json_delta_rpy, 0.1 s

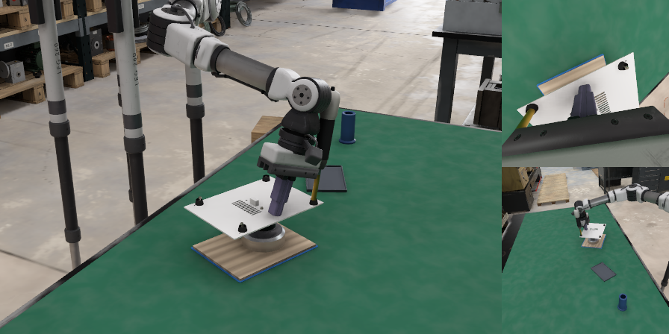R 690 -464 110, -16 -28 -95, -49 -81 32, 0. Base. Camera 1157 -1436 670, -43 81 -40, 88 47 -1

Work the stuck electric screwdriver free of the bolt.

{}
